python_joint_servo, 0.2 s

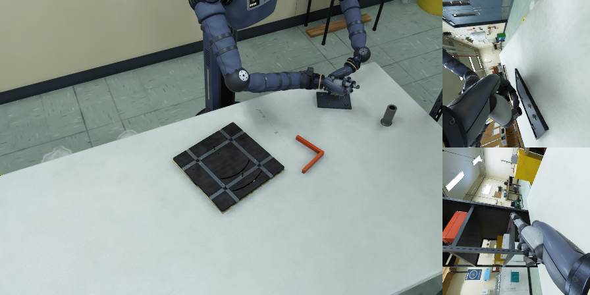R joints 53 14 -97 83 120 47 58, 572 140 223, 33 88 36, 92 -21 -34, 0, tips 65 95 80, 22 34 64, 5 30 59, -12 26 53, -28 40 72. L joints 33 52 -66 81 -44 52 6, 468 170 24, 57 -61 -55, 73 68 1, 0, tips 17 -40 106, 19 -52 108, 6 -44 68, -10 -41 60, -21 -40 54. Torso joints 738. Base. Camera 1246 -1119 1369, -49 41 -77, 64 77 0
right.servo_j([0.926, 0.239, -1.686, 1.451, 2.098, 0.822, 1.019])
right.gripper.move(0.000)
right.move_thumb(0.065, 0.095, 0.080)
right.move_index(0.022, 0.034, 0.064)
right.move_middle(0.005, 0.030, 0.059)
right.move_ring(-0.012, 0.026, 0.053)
right.move_little(-0.028, 0.040, 0.072)
left.servo_j([0.572, 0.899, -1.156, 1.413, -0.774, 0.914, 0.099])
left.gripper.move(0.000)
left.move_thumb(0.017, -0.040, 0.106)
left.move_index(0.019, -0.052, 0.108)
left.move_middle(0.006, -0.044, 0.068)
left.move_ring(-0.010, -0.041, 0.060)
left.move_little(-0.021, -0.040, 0.054)
torso.move(0.738)
base.move(0.000, 0.000, 0.000)

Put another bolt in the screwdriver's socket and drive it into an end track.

right.servo_j([0.903, 0.186, -1.690, 1.395, 2.091, 0.826, 1.027])
right.move_thumb(0.064, 0.096, 0.080)
right.move_index(0.021, 0.034, 0.062)
right.move_middle(0.005, 0.032, 0.059)
right.move_ring(-0.011, 0.028, 0.051)
right.move_little(-0.028, 0.040, 0.069)
left.servo_j([0.489, 0.917, -1.101, 1.454, -0.713, 0.816, 0.041])
left.move_thumb(0.018, -0.042, 0.106)
left.move_index(0.020, -0.049, 0.106)
left.move_middle(0.006, -0.044, 0.067)
left.move_little(-0.020, -0.040, 0.055)
